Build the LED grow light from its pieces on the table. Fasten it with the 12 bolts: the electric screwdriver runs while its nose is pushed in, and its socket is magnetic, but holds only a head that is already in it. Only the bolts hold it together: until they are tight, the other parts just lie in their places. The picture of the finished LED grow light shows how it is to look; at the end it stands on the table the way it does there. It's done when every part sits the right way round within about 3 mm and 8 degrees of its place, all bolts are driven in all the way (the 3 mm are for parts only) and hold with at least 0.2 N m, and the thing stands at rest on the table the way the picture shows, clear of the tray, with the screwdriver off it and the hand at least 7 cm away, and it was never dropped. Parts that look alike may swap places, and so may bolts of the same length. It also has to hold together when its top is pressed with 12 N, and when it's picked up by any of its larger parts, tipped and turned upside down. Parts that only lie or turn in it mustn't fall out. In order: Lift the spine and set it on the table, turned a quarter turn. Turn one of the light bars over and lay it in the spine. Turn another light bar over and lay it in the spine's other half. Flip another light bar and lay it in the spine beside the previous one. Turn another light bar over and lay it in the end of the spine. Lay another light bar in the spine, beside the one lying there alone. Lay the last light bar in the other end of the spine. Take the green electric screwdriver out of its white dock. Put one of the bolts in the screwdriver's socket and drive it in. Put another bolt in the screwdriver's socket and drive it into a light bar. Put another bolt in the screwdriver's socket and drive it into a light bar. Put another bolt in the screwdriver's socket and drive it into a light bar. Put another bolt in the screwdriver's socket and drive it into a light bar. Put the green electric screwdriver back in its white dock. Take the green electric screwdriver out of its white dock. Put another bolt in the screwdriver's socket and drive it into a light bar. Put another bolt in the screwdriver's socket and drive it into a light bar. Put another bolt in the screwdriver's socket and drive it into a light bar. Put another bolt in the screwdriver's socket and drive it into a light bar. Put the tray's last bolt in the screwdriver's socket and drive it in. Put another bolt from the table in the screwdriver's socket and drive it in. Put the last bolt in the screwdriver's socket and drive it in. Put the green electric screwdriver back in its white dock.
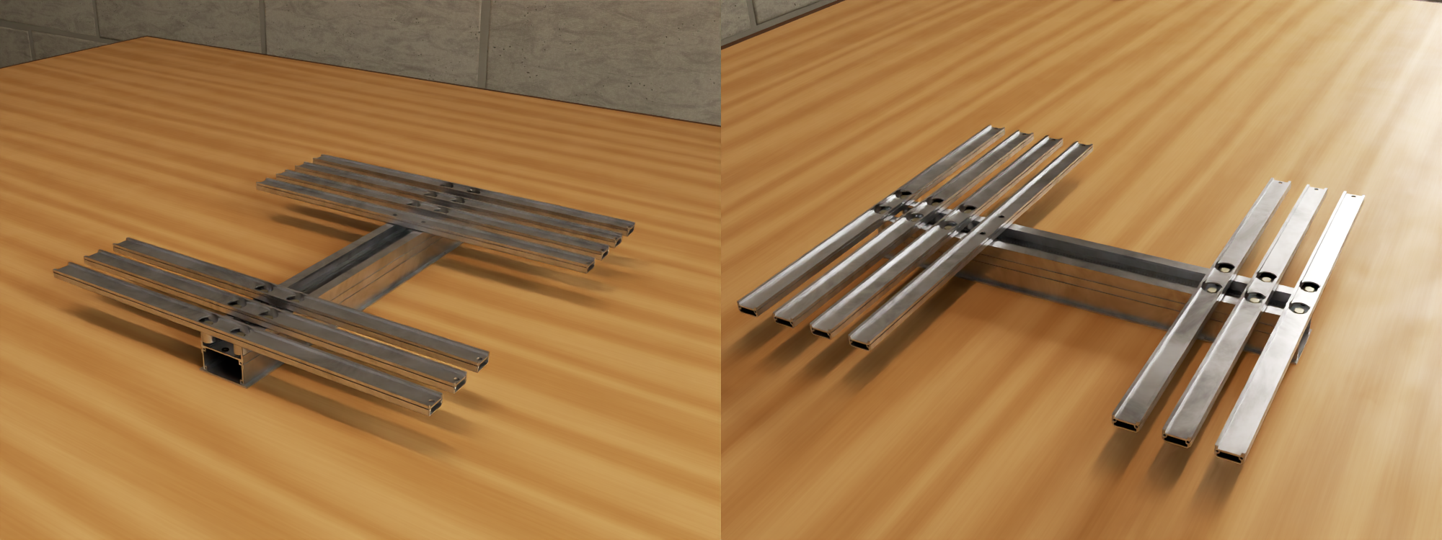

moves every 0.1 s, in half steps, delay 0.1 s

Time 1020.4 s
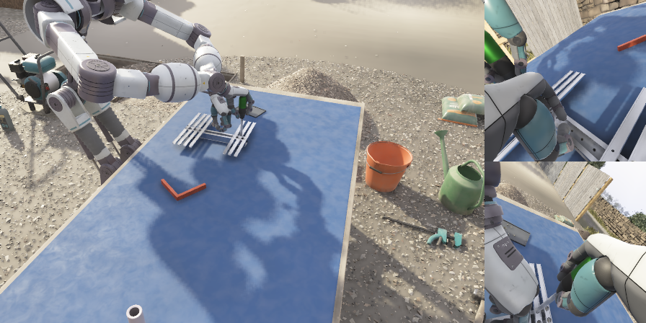C536 R505700620520598506577481561021t522538653i534578655m509581654e387626534 L480728627495598480432511572000t524455633i527428636m508446593e444663769

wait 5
R499500501
R499502501
R499506501
R499508499t502522493
R499510499
R500512500
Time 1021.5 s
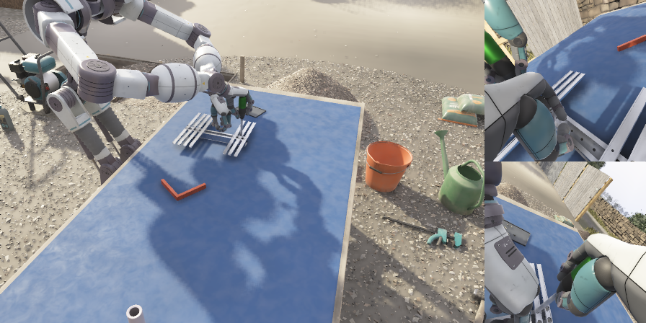C536 R505701620520598506577480561021t521539653i534577655m509582654e386626534 L480728627495598480432511572000t524455633i527428636m508446593e444663769

R500514500
hold
hold
R500510500
R500512500
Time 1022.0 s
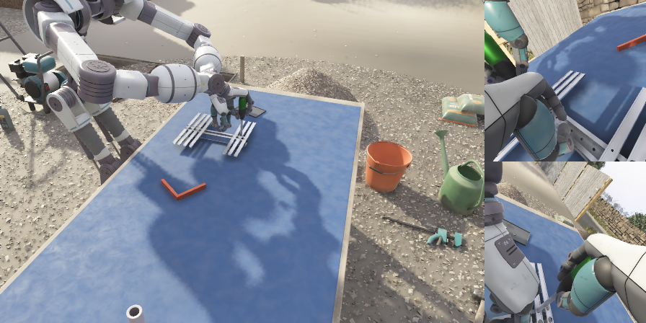C536 R505701621520598506577480561021t521539653i534577655m509581654e386627534 L480728627495598480432511572000t524455633i527428636m508446593e444663769

hold
Ri498490497
hold
hold
Rt503522493
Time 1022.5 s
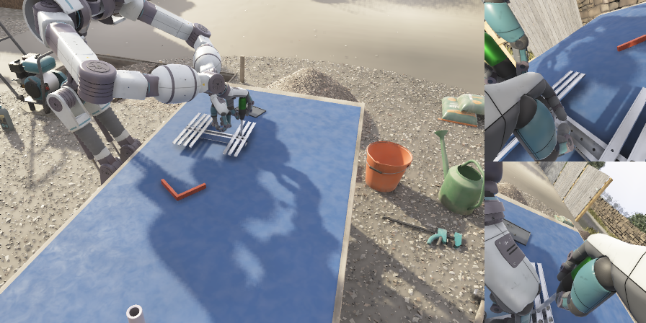C536 R505702621520598506577480561020t521539653i534577655m509581654e386627534 L480728627495598480432511572000t524455633i527428636m508446593e444663769

hold
R500510500
hold
R500512500
hold
